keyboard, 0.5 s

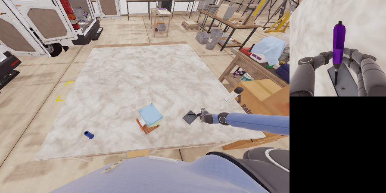R 587 894 468, 34 78 53, 2 56 -83, 24, tips 0 -24 176, 15 22 178, -15 22 178. Base. Head -4 51. Camera 953, 0 78 62, 100 1 0

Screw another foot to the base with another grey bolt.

> d1 w22 q10 x15
